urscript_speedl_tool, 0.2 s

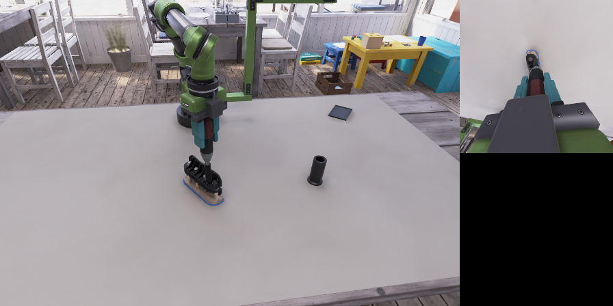R -53 382 572, 1 100 0, -74 1 -68, 31. Camera 604, 1 60 80, 100 -1 0

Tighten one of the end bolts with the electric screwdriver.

speedl(in_tool([-0.002, -0.009, 0.016, 0.00, 0.00, 0.00]), a=5)
rq_move(255)
